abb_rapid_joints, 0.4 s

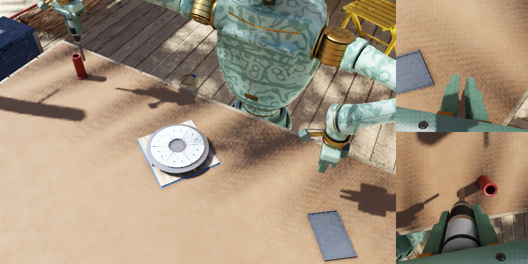R joints 148 85 -108 74 152 -154 52, 406 -635 261, 0 2 -100, 1 -100 -2, 33. L joints 109 76 -93 123 -124 111 -71, 432 350 122, 0 1 -100, -99 -15 0, 10. Torso joints 203. Base. Camera 1157 340 976, -57 -34 -75, -51 86 0
T_ROB_R: MoveAbsJ [147.8,85.3,-107.8,73.7,152.3,-154.3,52.1], vmax, fine, tool0;
T_ROB_R: g_MoveTo 32.6;
T_ROB_L: MoveAbsJ [109.2,76.3,-92.7,122.9,-124.5,110.8,-70.8], vmax, fine, tool0;
T_ROB_L: g_MoveTo 10.3;
Set_torso [202.7];
Set_base [0.0,0.0,0.0];

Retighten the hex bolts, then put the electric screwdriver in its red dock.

T_ROB_R: MoveAbsJ [144.5,82.5,-103.1,56.1,143.3,-152.9,34.1], vmax, fine, tool0;
T_ROB_R: g_MoveTo 22.6;
